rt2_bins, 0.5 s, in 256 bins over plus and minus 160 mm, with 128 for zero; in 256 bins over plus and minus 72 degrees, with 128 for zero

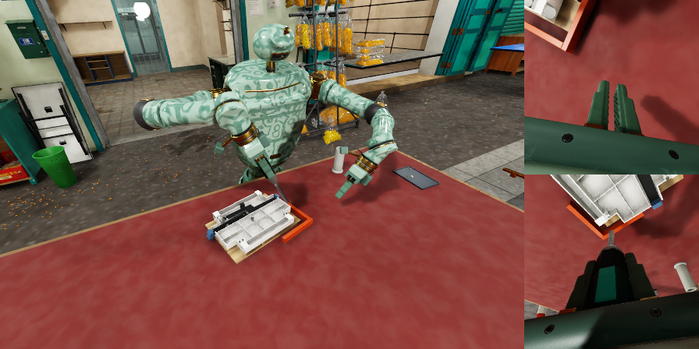R 540 -212 219, 11 41 -90, -98 17 -4, 33. L 585 39 69, -13 -53 -84, -47 78 -42, 8. Base. Camera 1079 -452 598, -77 32 -55, 41 91 -5

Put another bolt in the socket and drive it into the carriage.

0 108 87 128 112 132 128 255 126 183 124 139 94 65 234 128 128 128
